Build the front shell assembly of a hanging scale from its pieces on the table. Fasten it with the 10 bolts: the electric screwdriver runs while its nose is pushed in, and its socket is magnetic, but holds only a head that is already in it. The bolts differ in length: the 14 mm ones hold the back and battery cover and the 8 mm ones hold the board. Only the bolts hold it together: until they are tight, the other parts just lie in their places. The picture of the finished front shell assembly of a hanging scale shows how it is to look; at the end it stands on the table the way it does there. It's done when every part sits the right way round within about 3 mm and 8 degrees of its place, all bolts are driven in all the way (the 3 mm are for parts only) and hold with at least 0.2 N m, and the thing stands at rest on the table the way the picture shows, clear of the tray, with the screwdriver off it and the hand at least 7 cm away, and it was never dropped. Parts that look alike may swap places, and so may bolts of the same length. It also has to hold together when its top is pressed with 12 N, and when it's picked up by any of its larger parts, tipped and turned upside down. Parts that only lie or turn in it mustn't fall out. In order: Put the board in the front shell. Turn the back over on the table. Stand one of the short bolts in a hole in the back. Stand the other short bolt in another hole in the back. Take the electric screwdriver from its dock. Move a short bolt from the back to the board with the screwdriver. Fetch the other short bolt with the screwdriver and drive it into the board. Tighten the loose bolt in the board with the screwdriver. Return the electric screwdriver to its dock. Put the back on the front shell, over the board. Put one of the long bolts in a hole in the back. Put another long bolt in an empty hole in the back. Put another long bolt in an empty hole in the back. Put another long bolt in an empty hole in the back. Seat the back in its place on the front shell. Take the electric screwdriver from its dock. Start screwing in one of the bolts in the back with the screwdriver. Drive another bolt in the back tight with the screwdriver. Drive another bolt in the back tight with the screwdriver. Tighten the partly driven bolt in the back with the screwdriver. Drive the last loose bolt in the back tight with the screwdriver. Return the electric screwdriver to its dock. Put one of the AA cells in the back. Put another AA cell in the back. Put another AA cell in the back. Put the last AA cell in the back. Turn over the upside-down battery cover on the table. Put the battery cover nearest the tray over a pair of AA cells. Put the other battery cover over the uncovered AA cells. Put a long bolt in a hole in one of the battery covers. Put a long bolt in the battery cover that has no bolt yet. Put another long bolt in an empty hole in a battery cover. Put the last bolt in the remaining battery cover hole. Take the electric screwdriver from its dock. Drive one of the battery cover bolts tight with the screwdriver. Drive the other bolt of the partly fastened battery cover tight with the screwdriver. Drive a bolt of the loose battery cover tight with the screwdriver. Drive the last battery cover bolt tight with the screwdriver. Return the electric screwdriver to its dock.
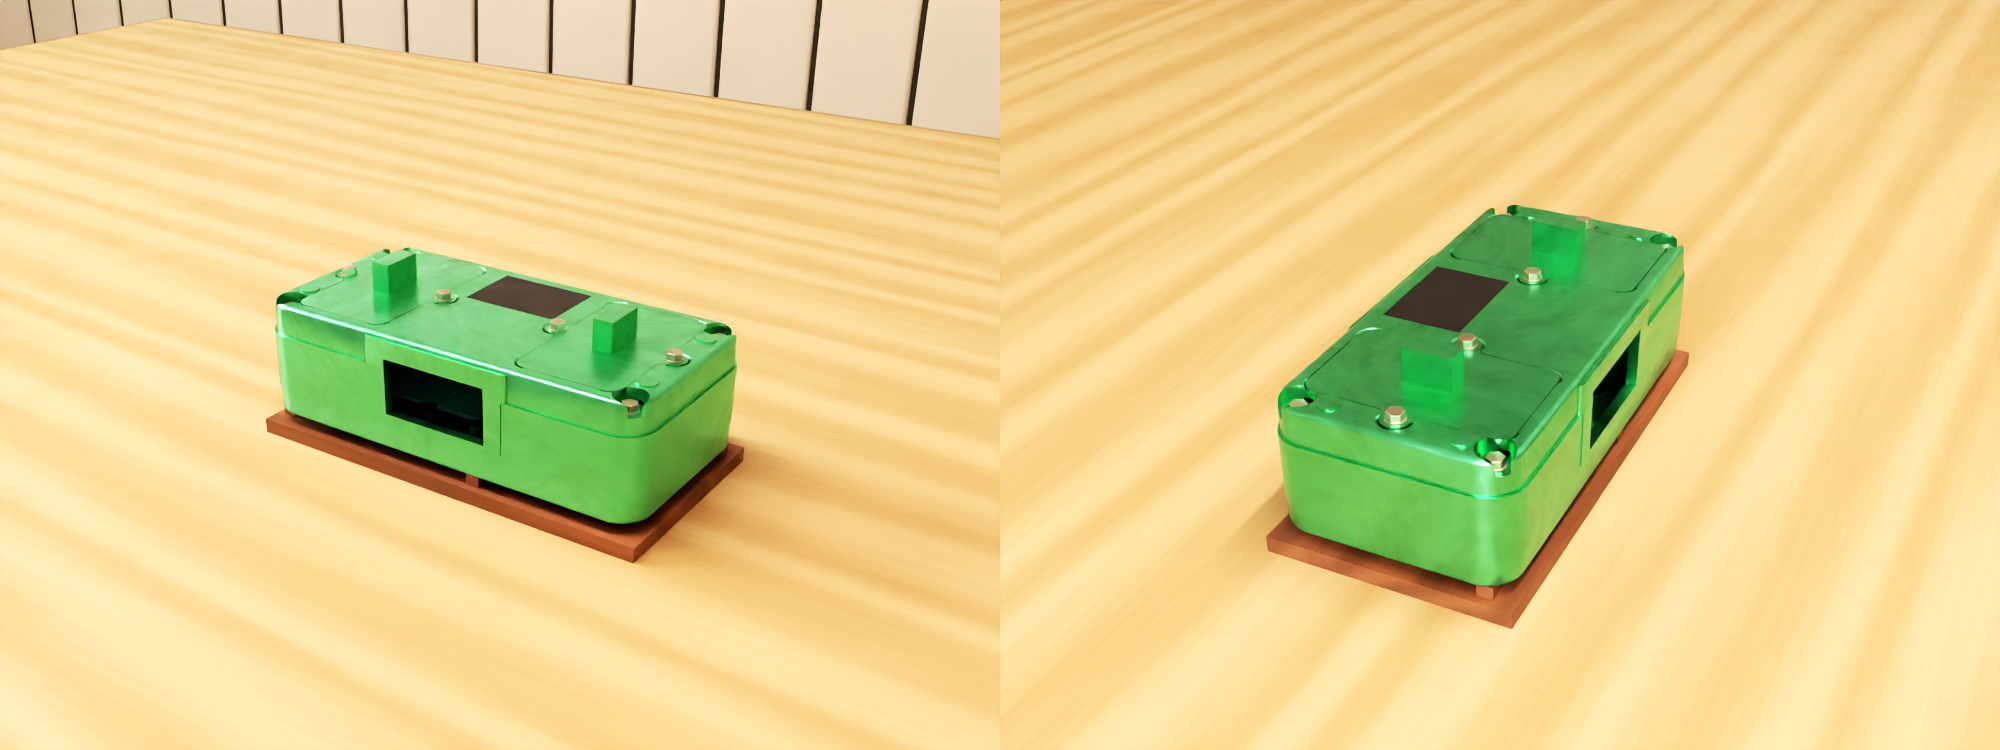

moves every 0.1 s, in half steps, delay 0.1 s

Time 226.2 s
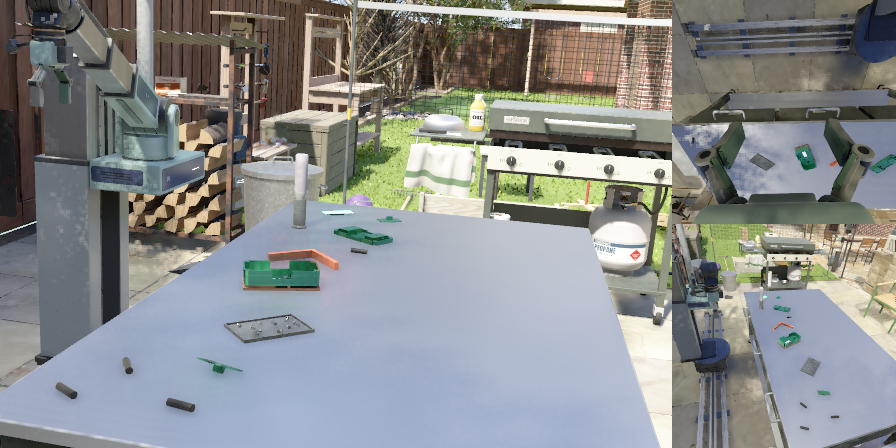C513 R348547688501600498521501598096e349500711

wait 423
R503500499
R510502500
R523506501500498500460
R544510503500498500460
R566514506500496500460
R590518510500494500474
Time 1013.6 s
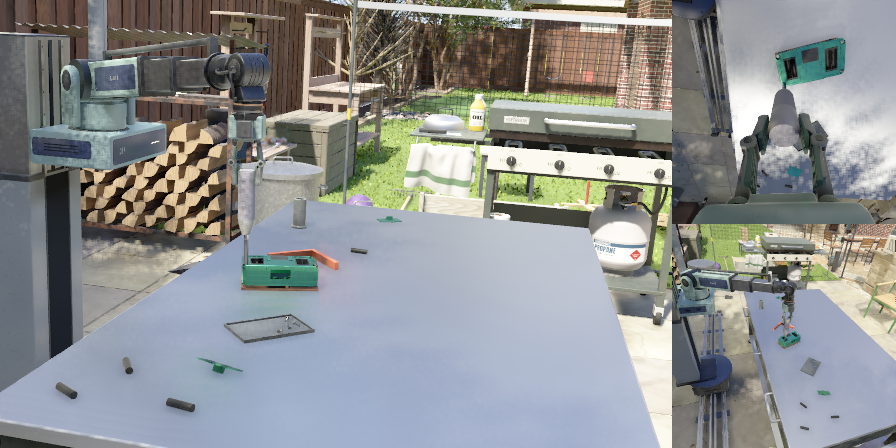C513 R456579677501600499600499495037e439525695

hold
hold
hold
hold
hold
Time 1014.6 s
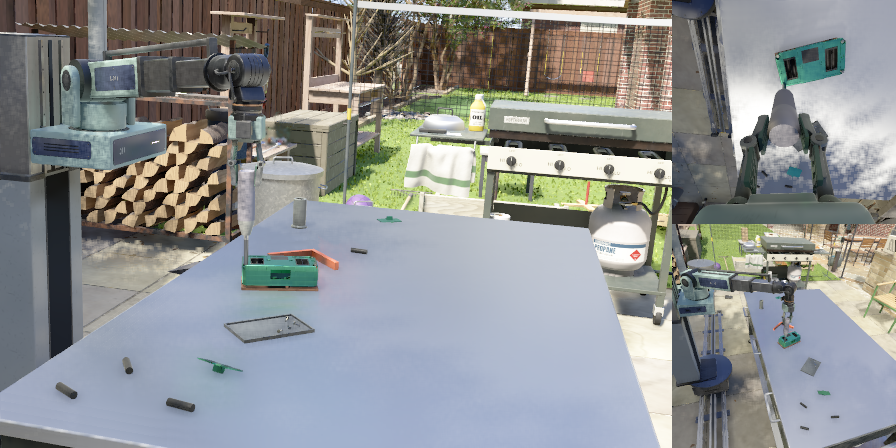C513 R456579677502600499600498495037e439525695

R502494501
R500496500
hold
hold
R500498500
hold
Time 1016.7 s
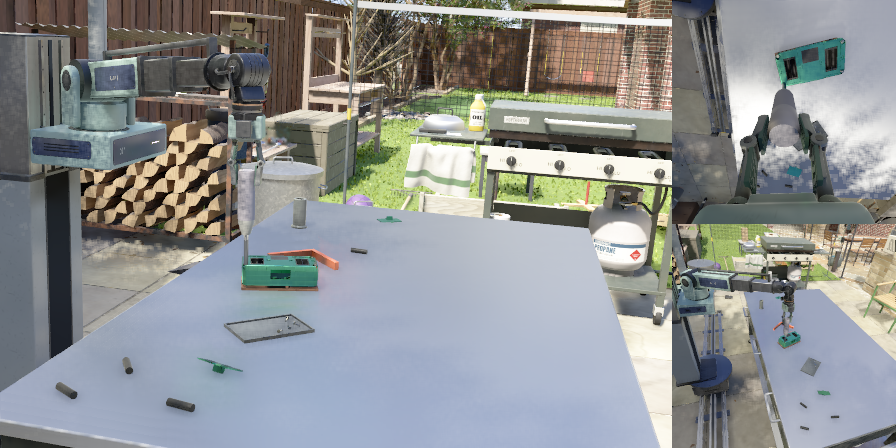C513 R456579677502600499600498495037e439525695

hold
hold
hold
hold
R500506500
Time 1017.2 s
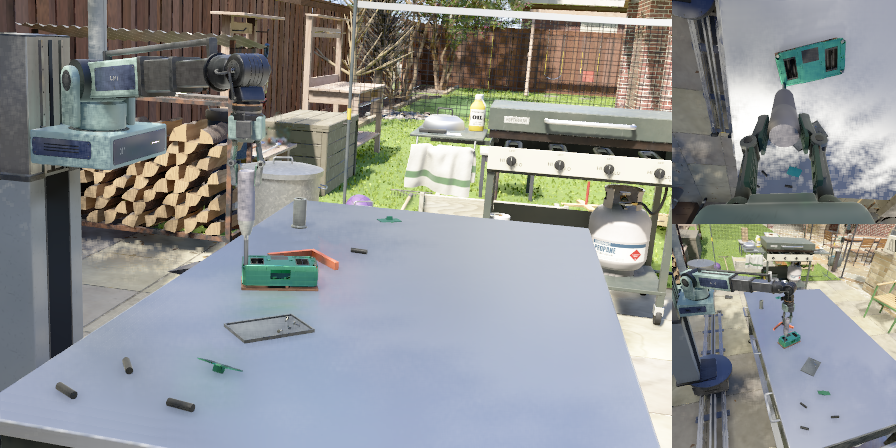C513 R456579677502600499600498495037e439525695

hold
hold
hold
hold
hold
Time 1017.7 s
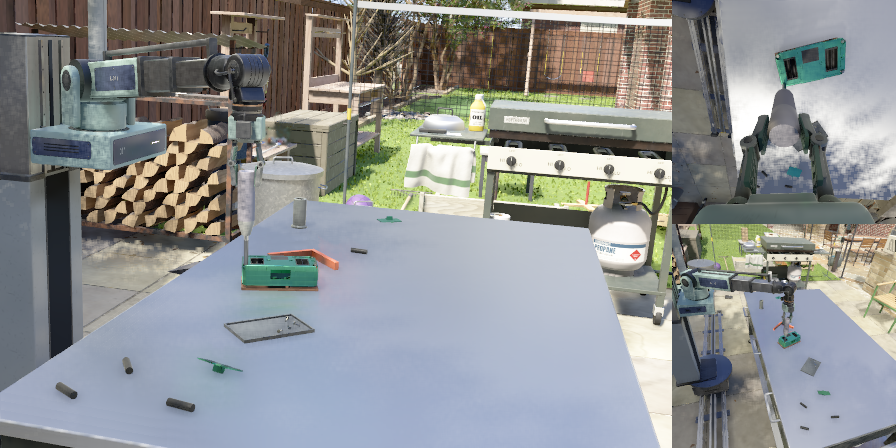C513 R456579677502600499600498495037e439525695

R500506500
hold
hold
hold
hold
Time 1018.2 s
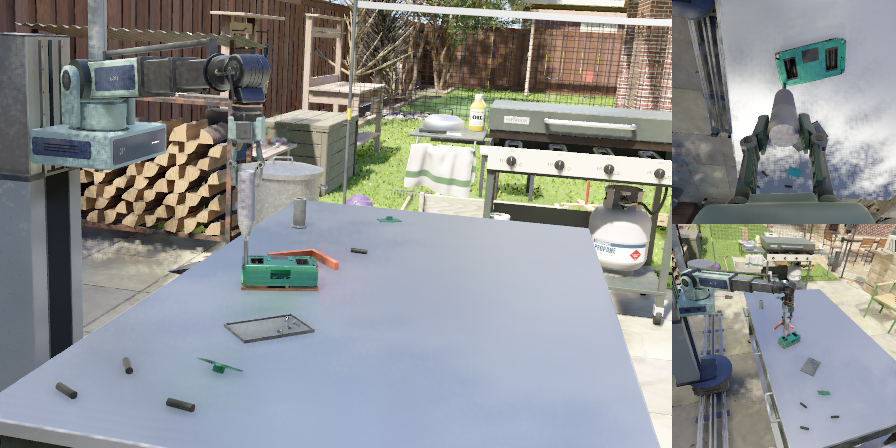C513 R456580677502600499600498495037e439525695

R500506500
hold
hold
hold
R500506500
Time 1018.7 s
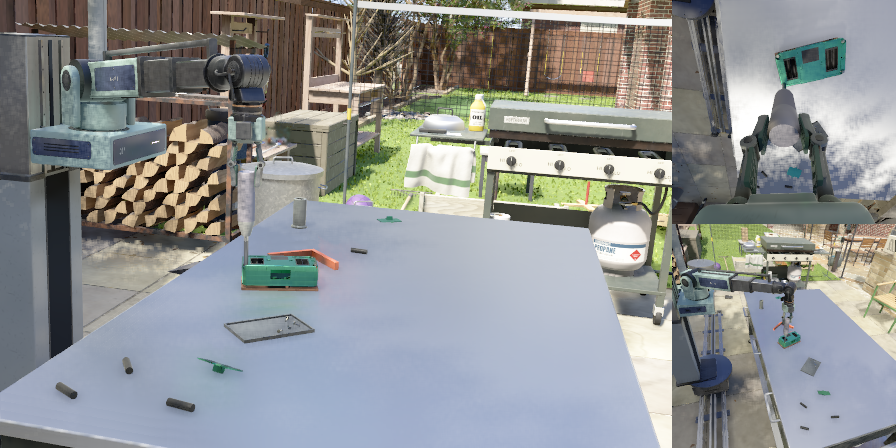C513 R456580677502600499600498495037e439525695

hold
hold
R500506500
hold
hold
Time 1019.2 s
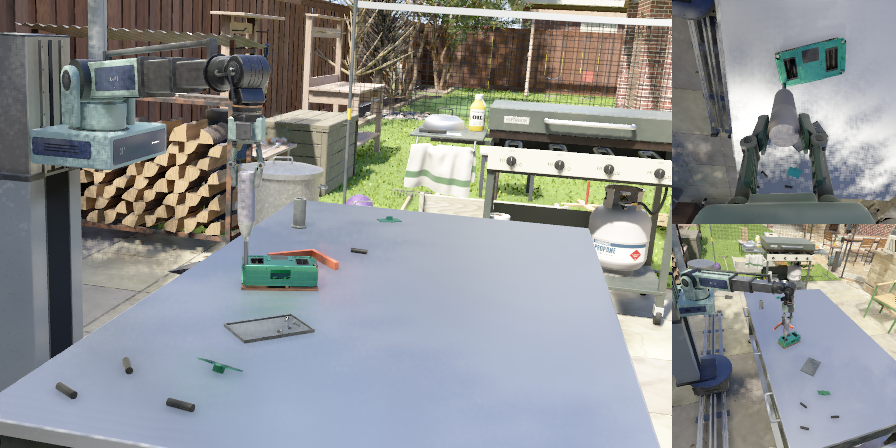C513 R456580677502600499600498495037e439526695

R500506500
hold
hold
R500506500
hold
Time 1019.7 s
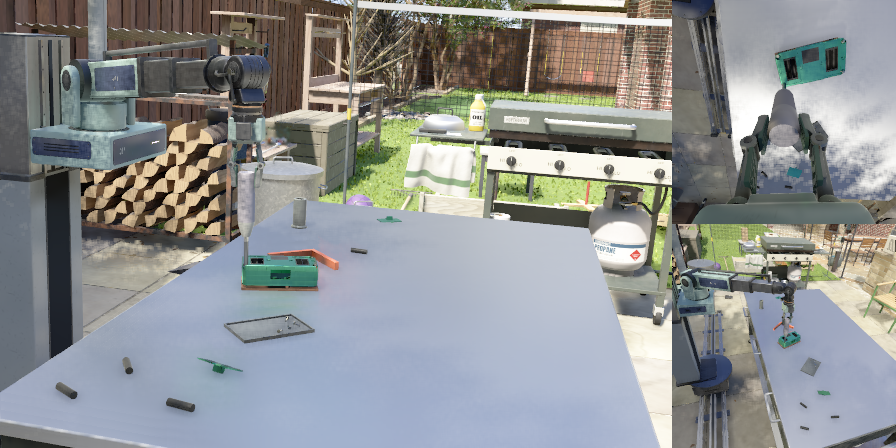C513 R456580677502600499600498495037e439526695

hold
hold
hold
hold
hold
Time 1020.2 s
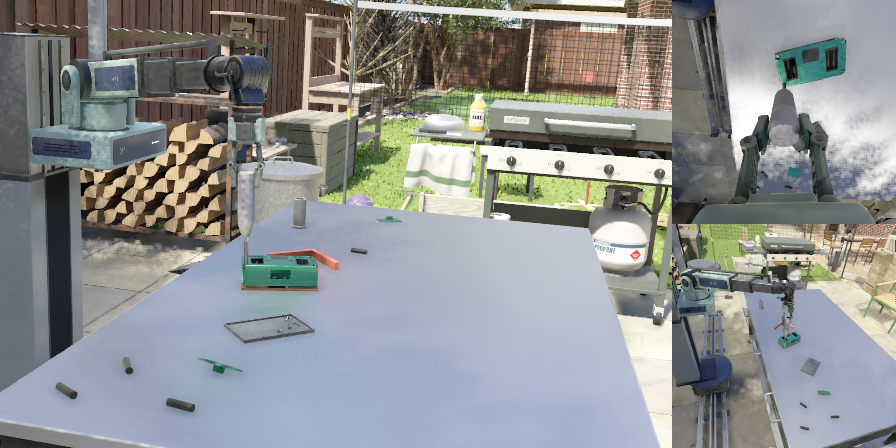C513 R456580676502600499600498495037e439526695

hold
hold
hold
hold
R500506500
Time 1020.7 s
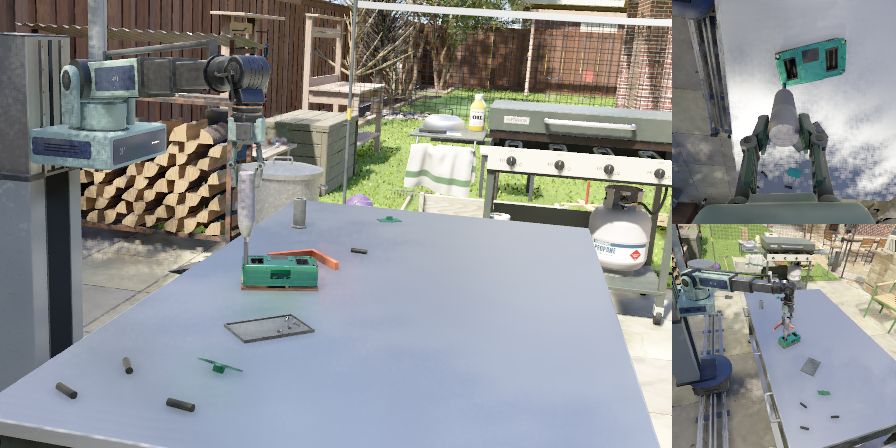C513 R456580676502600499600498495037e439526695

hold
R500508500
hold
hold
hold
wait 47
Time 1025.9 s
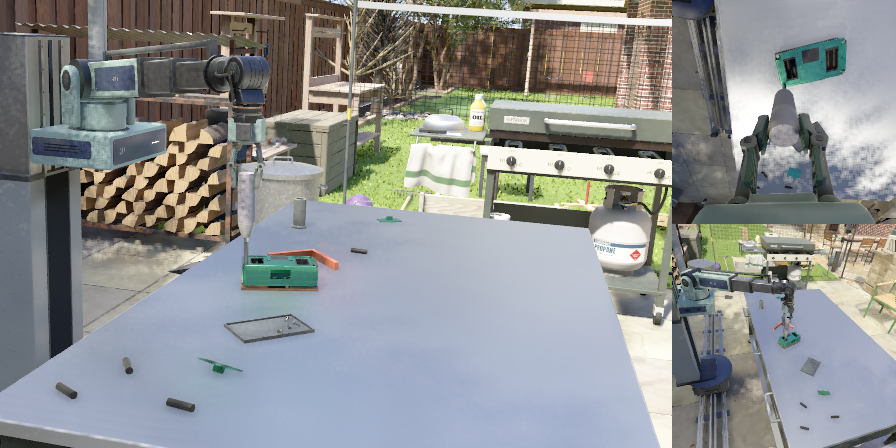C513 R456580676502600499600498495037e439526695

hold
hold
hold
hold
hold
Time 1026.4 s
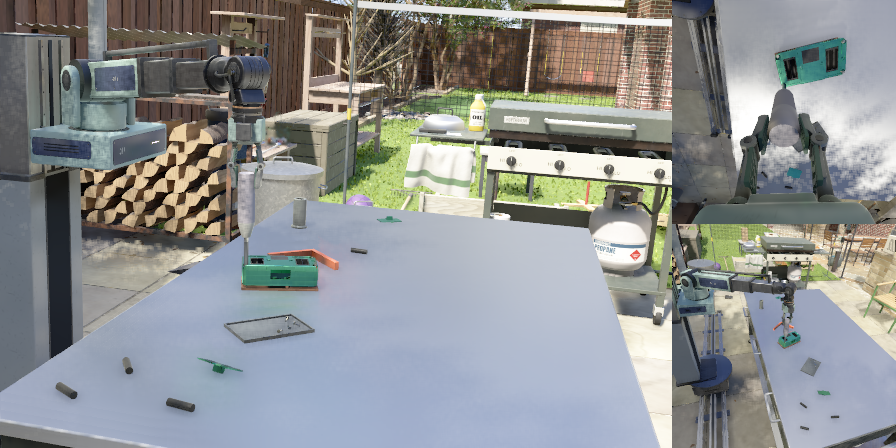C513 R456580676502600499600498495037e439526695

hold
hold
hold
hold
hold
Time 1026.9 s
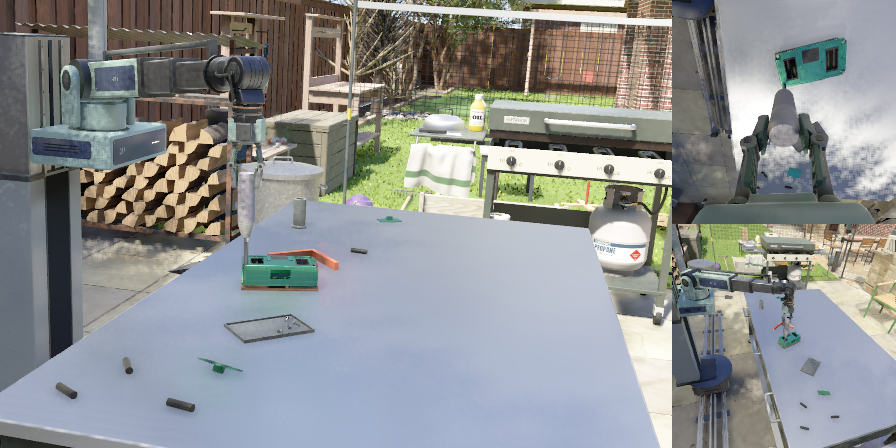C513 R456580677502600499600498495037e439526695

hold
hold
hold
hold
hold
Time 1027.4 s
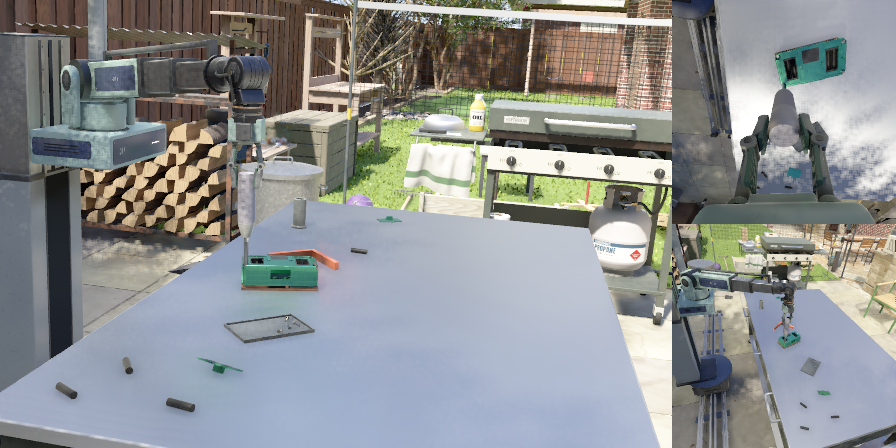C513 R456580677502600499600498495037e439526695

hold
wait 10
R500502500
R493502496502500497500
R486500488507500493500
R474502478515500486500
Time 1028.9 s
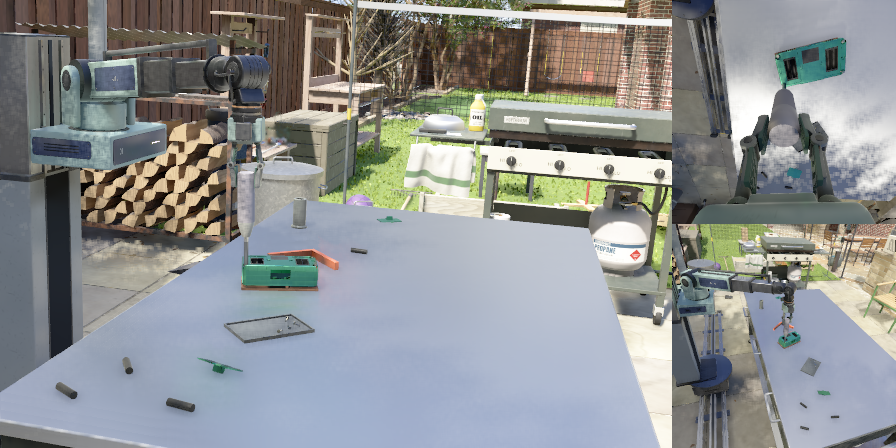C513 R455580676503600500600497495037e438526694

R465504469519500479500
R460508463523500477500
R456512461524500475500
R461514461523500477500
R463514465519500479500
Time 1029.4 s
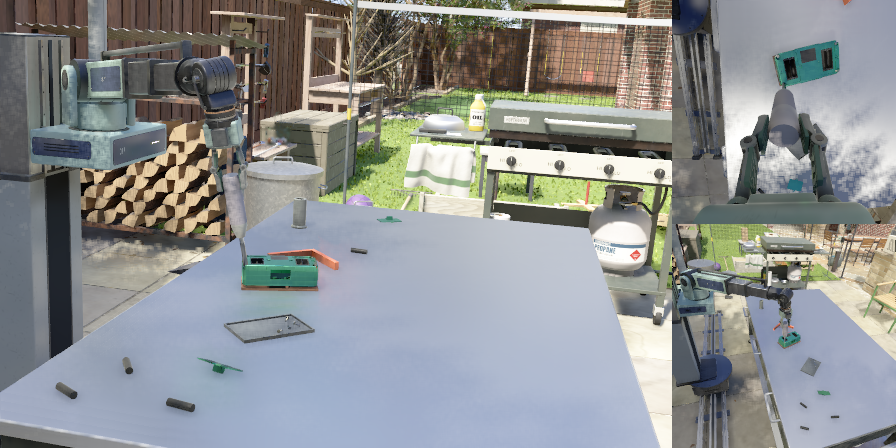C513 R448581669518597514598483494037e426527682

R472512474516500484500
R481508482509500490500
R491504492
R498498499500500500500
R506492506497500505500
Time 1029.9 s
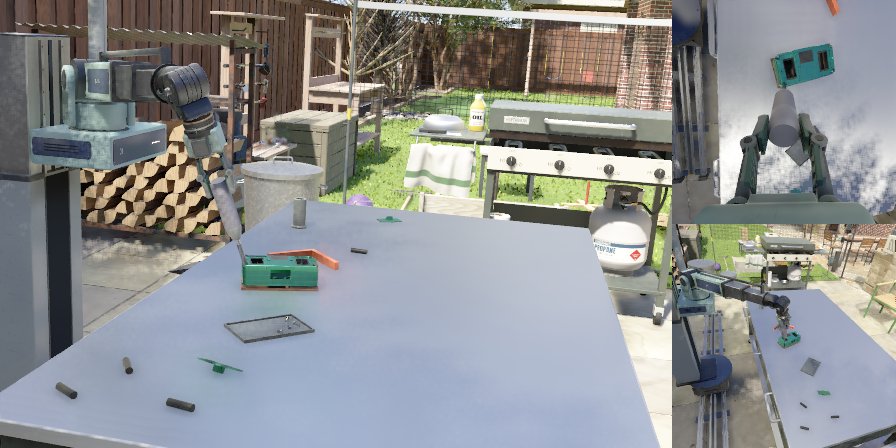C513 R443583665527593523596474492037e416531673

R512488511492500509500
R518482517489500512500
R520480521488500514500
R525476524486500517500
R530476527483500518500
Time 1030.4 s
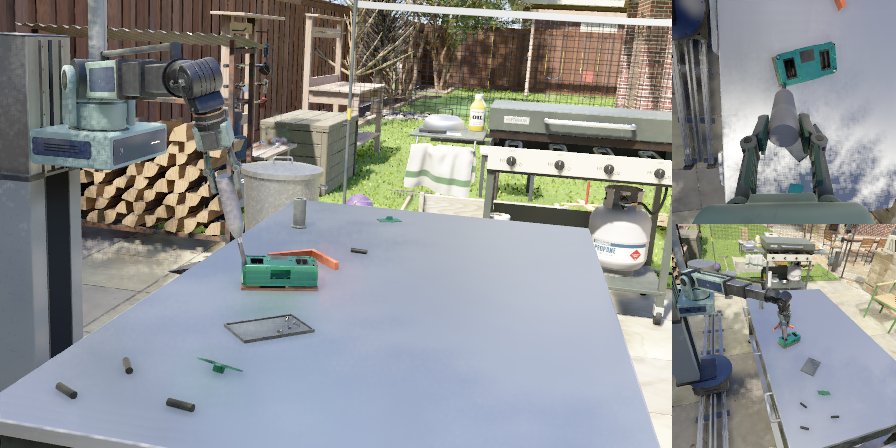C513 R446580668521596517598480493037e421528678

R525482524485500514500
R516488516493500507500
hold
hold
R500498500
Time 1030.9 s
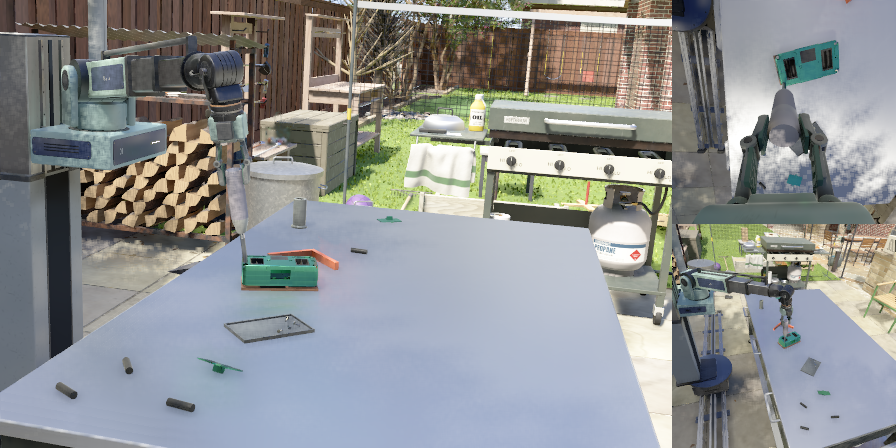C513 R450578671513599510599488495037e428524685

hold
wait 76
R500492500
R500484500
R501472503
R500460507499500502500
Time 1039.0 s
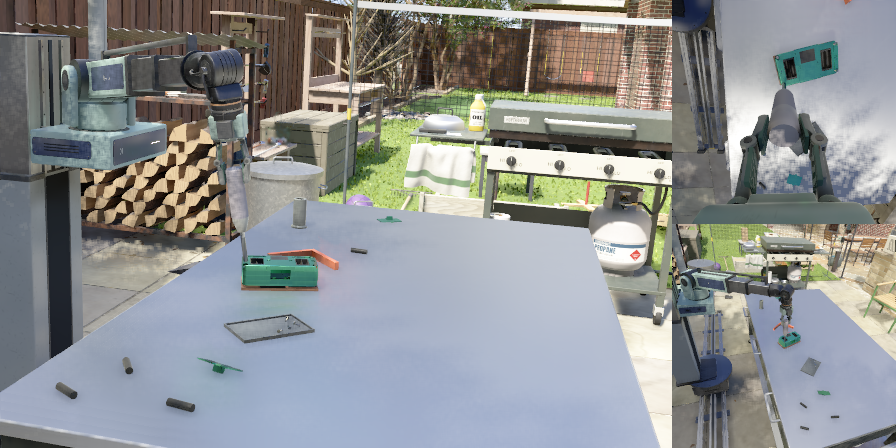C513 R450577671513599510599488495037e428524685

R504456519498500503500
R506458538494500506500
R510466557491500510500
R515476575488502514500
R517488579488502514500
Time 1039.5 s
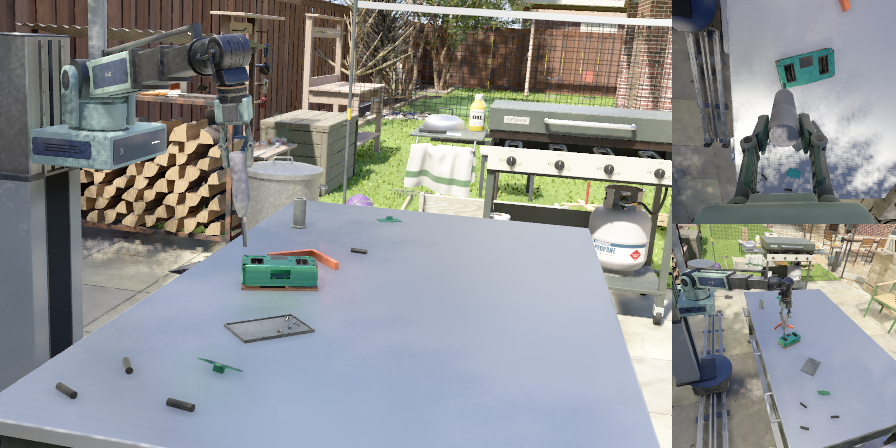C513 R451569678509599506600492495037e430517691

R515500571489500512500
R509512552492500509500
R506522531
R502528516
R501526506
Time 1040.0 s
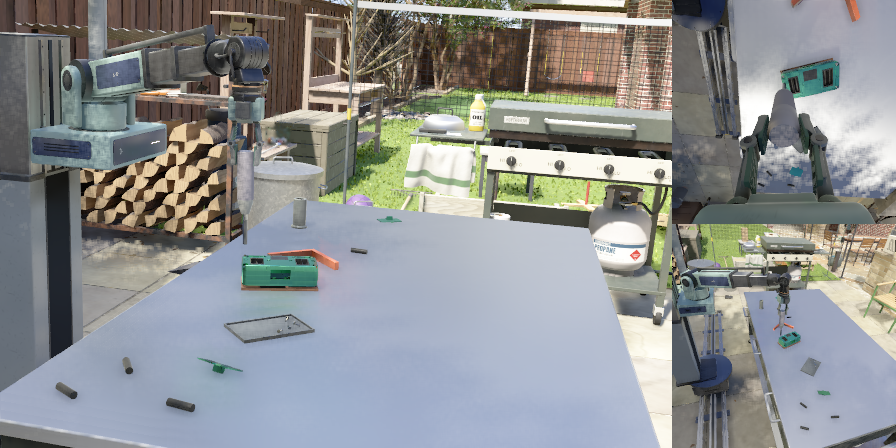C513 R454571690501600499600499495037e436518707

R501520503
R502512501
hold
R500500500
hold
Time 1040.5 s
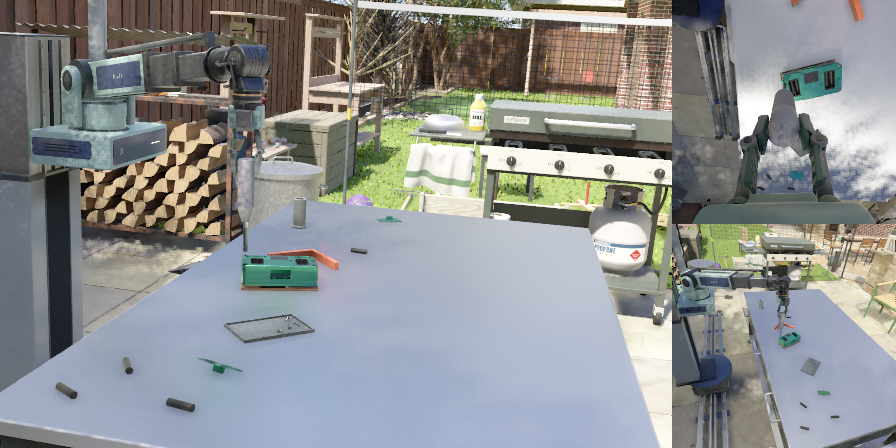C513 R454575690501600499600499494037e436521708

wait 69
R499498502
R496498507498500499500
R489500512496500495500
R485500519494500494500
R480502523494500491500
R483502522496500492500
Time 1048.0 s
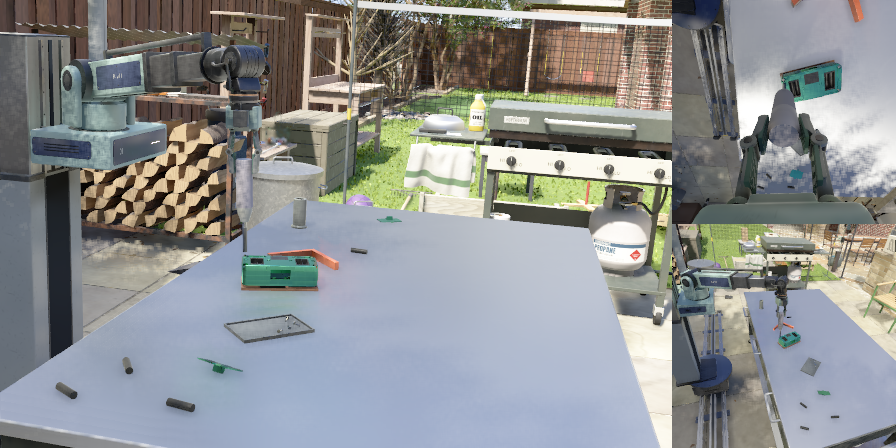C513 R452576692504600497600496495037e433522710

R485502519496500492500
R489500512
R493500507
R495498504
hold
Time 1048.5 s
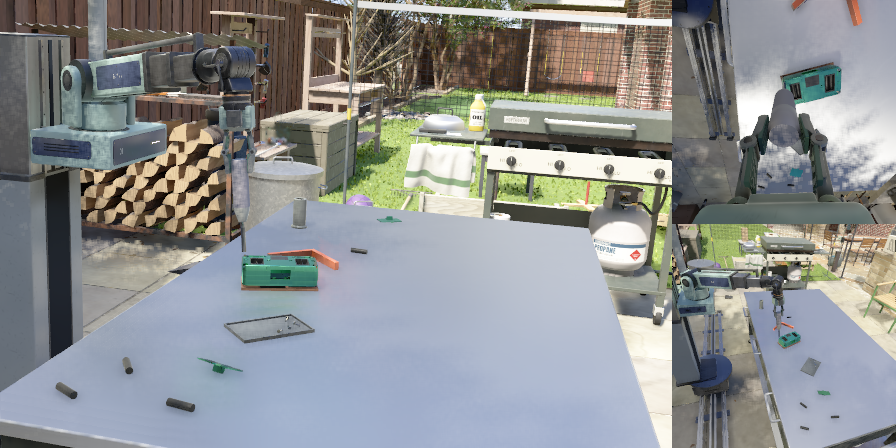C513 R450576695508600495600492495037e428523715

hold
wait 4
R500498500498500499500
hold
hold
R502498501
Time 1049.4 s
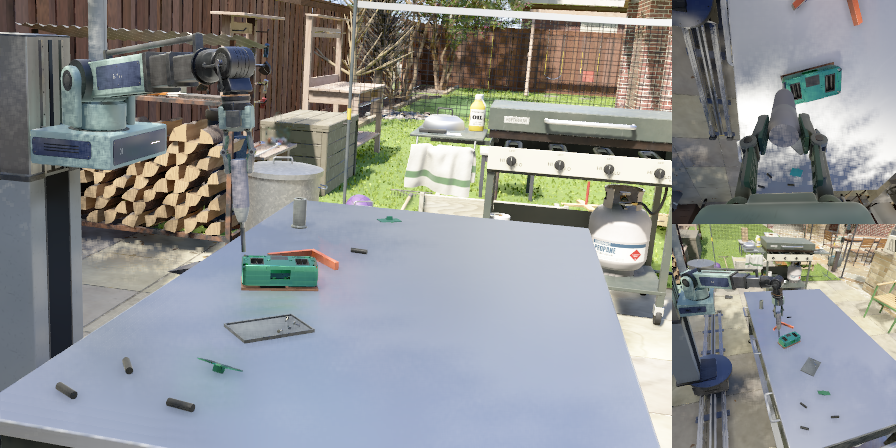C513 R449576695508600494600492495037e428523716

hold
R503502499
R503506499
R500510500
R500512500
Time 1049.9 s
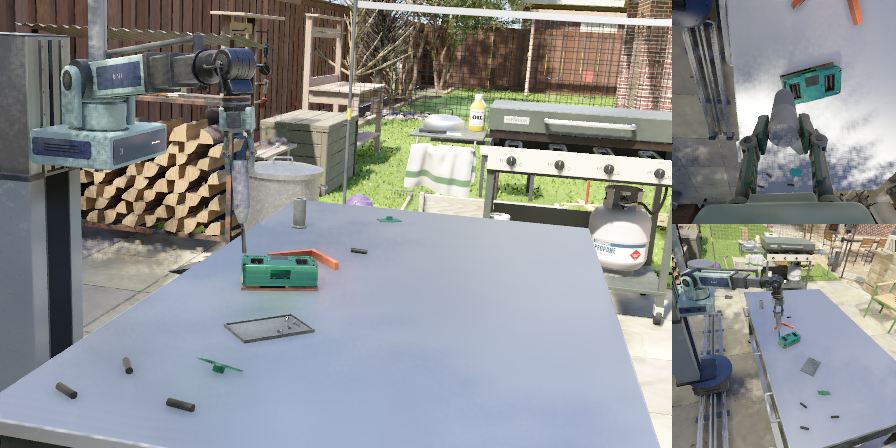C513 R450577695508599494599491495037e428524716

R500512500
R500510500
R501510498
hold
hold
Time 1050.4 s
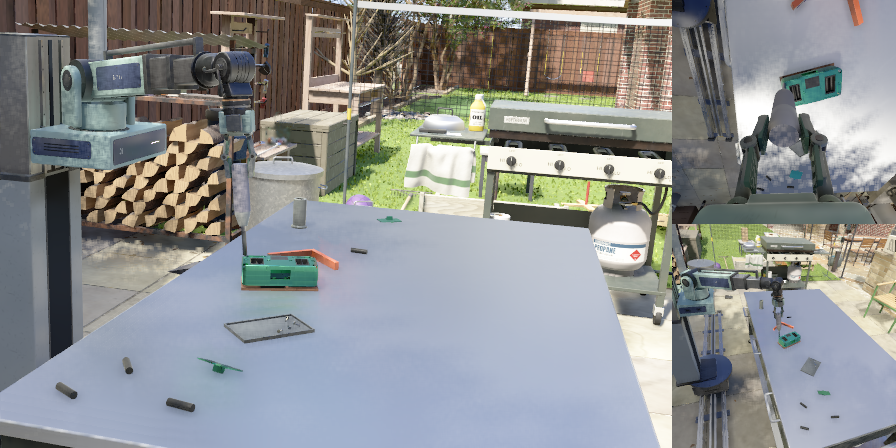C513 R450579696509599495599491495037e428525715

hold
R500500500
R500498500
R507496497502500504500
R513496492504500508500
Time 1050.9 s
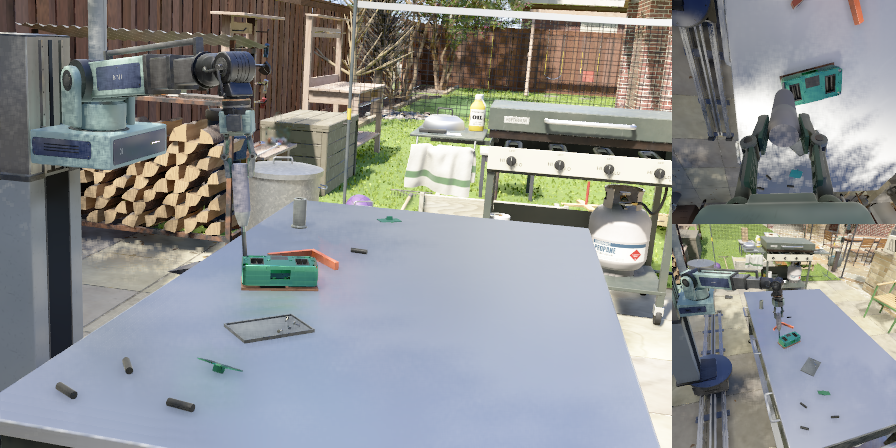C513 R450579695509599494599491495037e428525715

R521498487508500510500
R522498486508500510500
R517498490504500508500
R509498494502500504500
hold
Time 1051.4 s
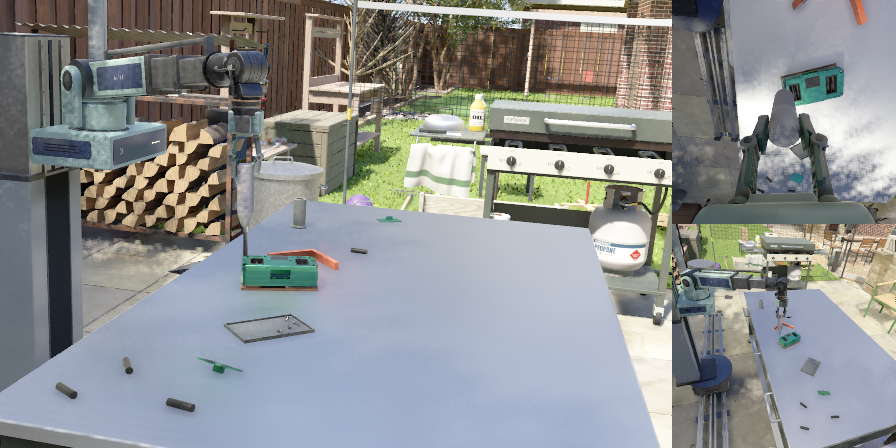C513 R454578693502600499600498495037e435524711

hold
hold
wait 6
R499500502
R497500508
R496500507
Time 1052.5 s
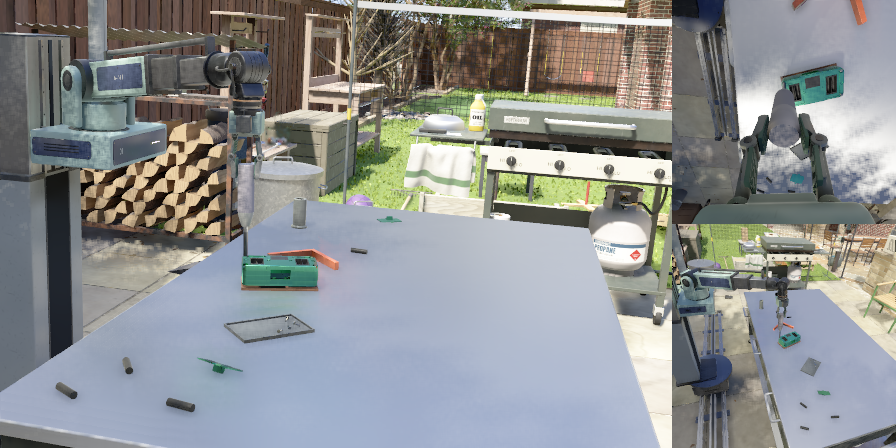C513 R454578693501600499600499494037e435524710

R494500501
R496500495
R500500490
R506500492
R509500497
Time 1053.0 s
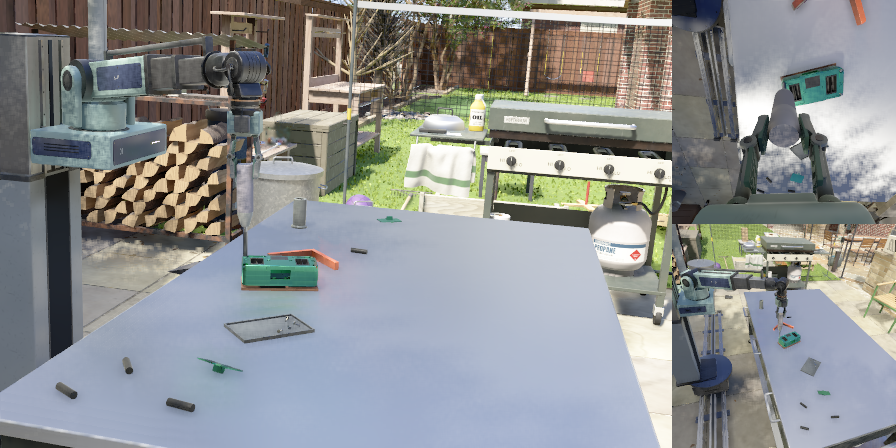C513 R453578693503600499600497494037e434524710

R509500504
R504500508
R499500509
R494500506
R493500500
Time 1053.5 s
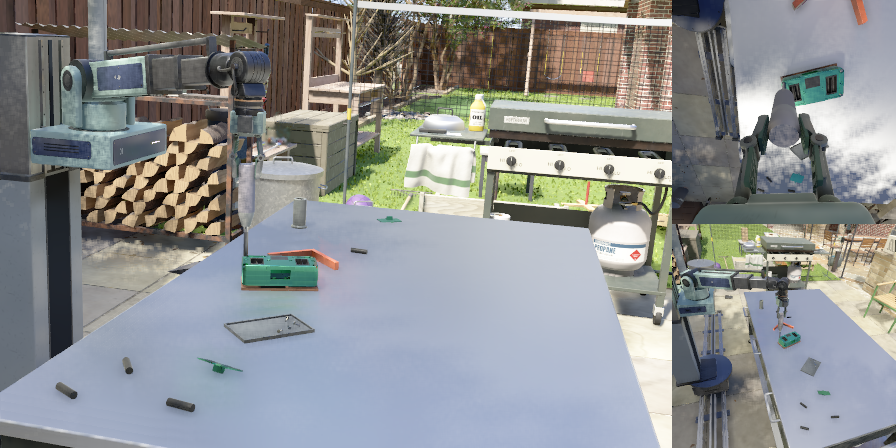C513 R454578693501600498600499495037e436524711

R493500496
R497500493
R502500494
R507500497
R506500502
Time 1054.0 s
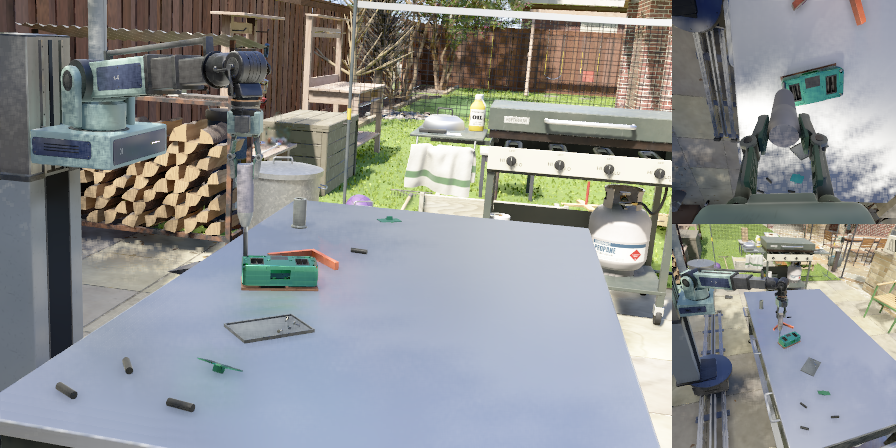C513 R453578693502600499600498494037e435524710

R504500505
R501500506
R497500505
R494500501
R494500498
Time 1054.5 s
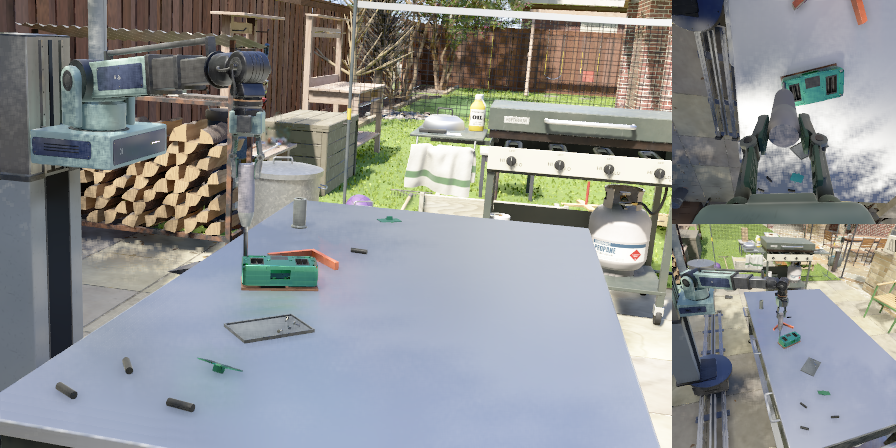C513 R454578694501600498600499494037e436524711

R498500496
hold
R503500499
hold
hold
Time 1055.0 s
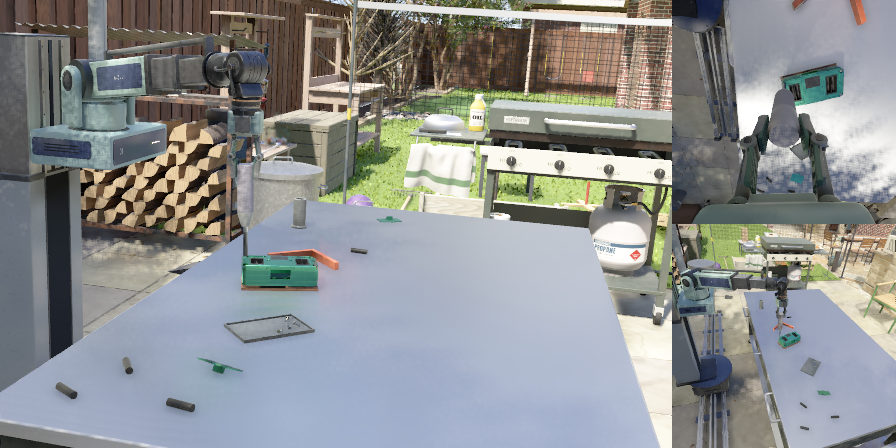C513 R453578693502600499600498494037e435524711

hold
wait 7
R498500503
R494500506
R493500503
R492500497
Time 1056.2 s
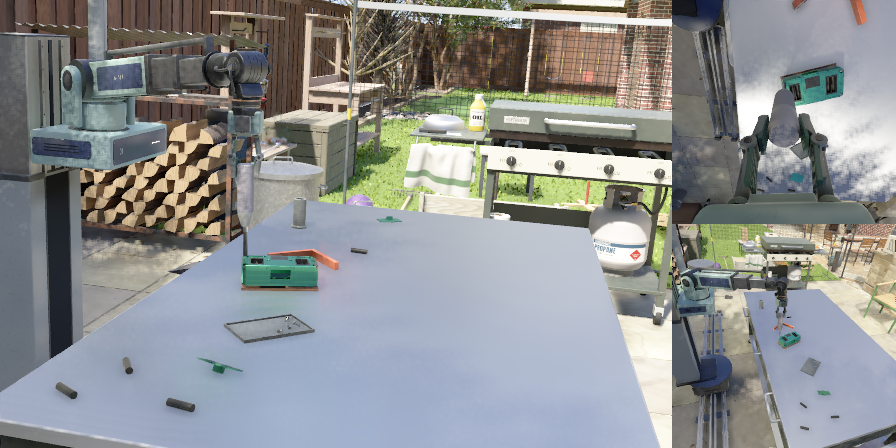C513 R453578694502600498600498494037e435524711

R500500493
R506500492
R509500497
R509500504
R504500508
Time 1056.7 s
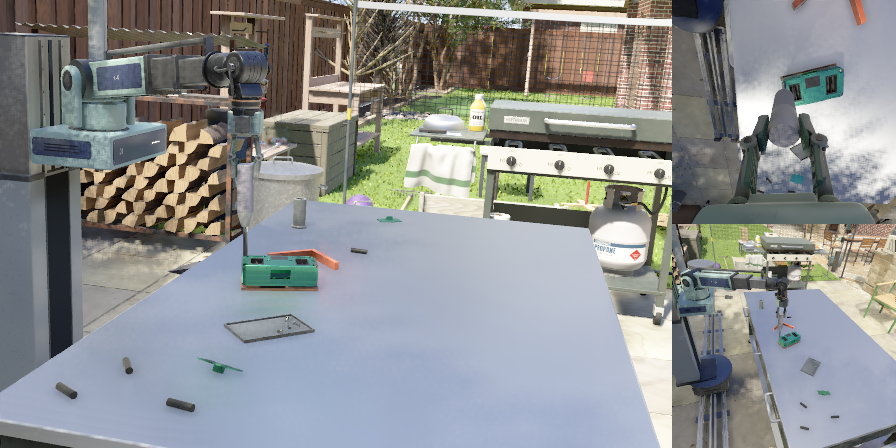C513 R453578693502600499600498494037e435524710

R499500509
R494500506
R490500500
R493500496
R497500493
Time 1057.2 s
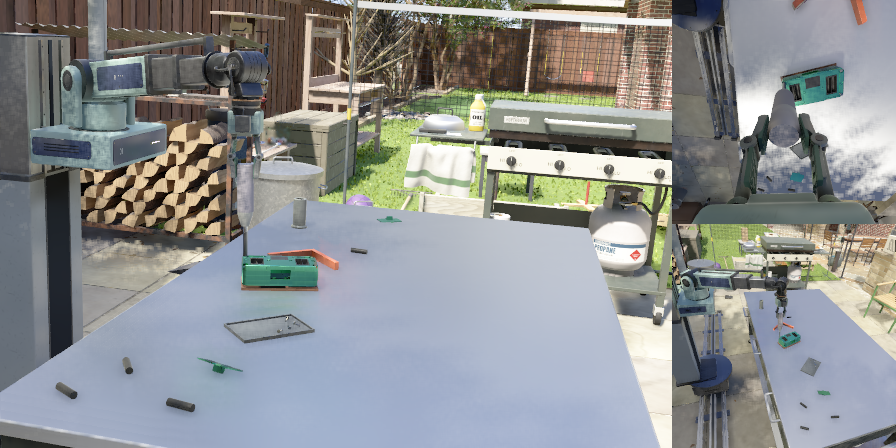C513 R453578694502600498600498494037e435524712

R502500494
R507500497
R506500502
R504500505
R501500506
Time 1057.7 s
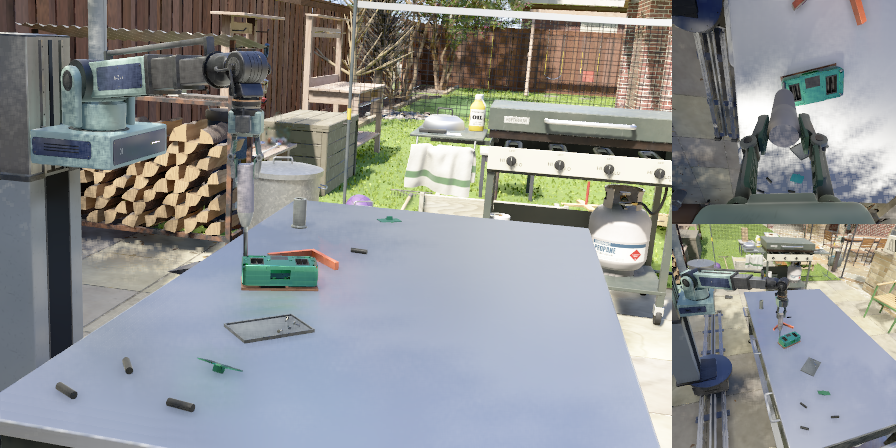C513 R454578693502600499600498494037e435524710

R497500505
R496500502
R494500498
R498500496
R501500496
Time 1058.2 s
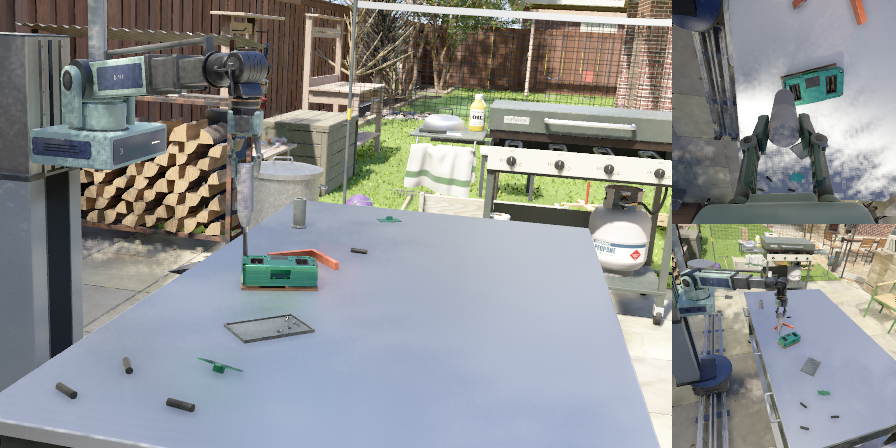C513 R453578694502600498600497494037e434524712

hold
R502500501
hold
hold
hold
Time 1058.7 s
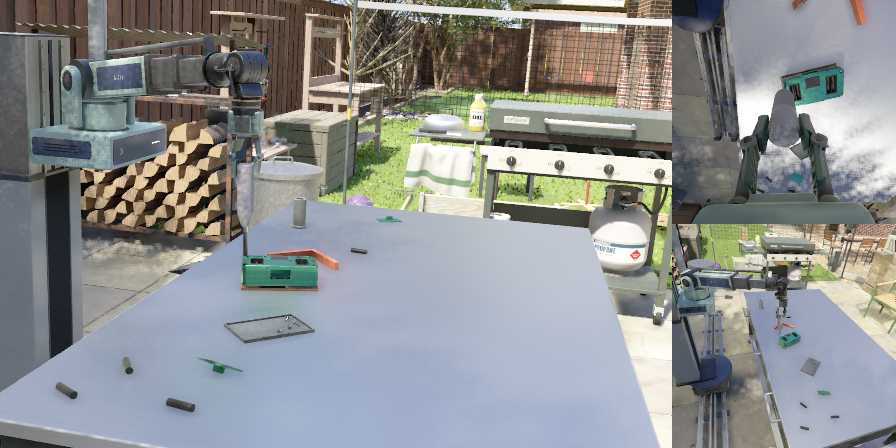C513 R453578693502600498600498494037e435524711

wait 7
R500502500
R500506500
R500510500
R500510500
R500508500
hold
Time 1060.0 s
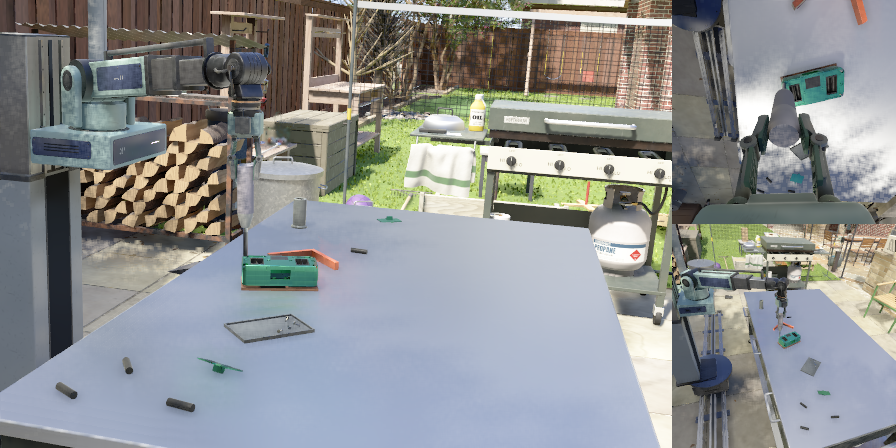C513 R453579693502600498600498494037e435525711

R500506500
hold
hold
hold
hold
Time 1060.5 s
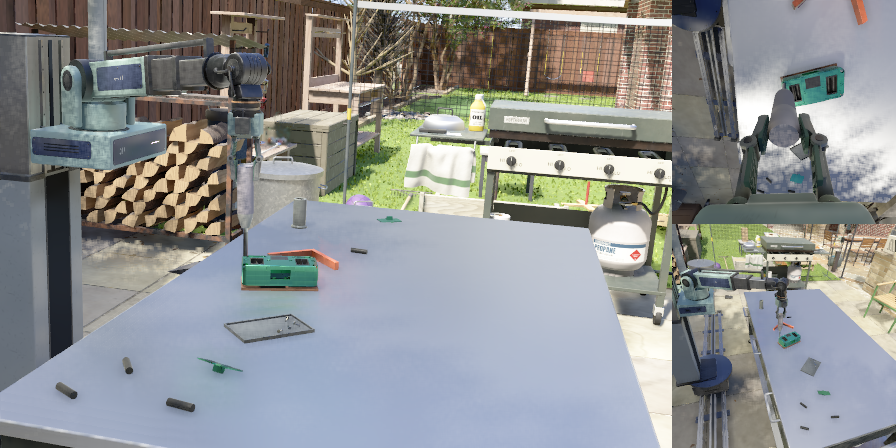C513 R453579693502600498600498494037e435525711

hold
hold
hold
R500502500
R500496500
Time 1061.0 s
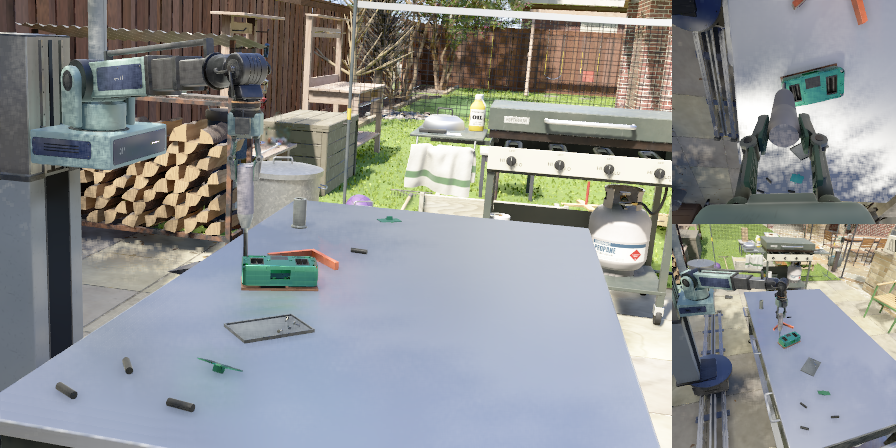C513 R453579693502600498600498495037e435525711

R500494500
hold
hold
hold
hold
